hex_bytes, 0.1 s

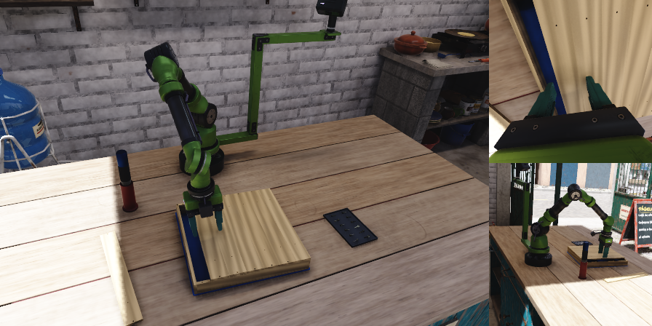R -71 684 717, 9 100 3, 95 -9 29, 59. Camera 751, 3 55 84, 100 -5 0

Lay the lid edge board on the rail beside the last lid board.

8028067BE800800800605
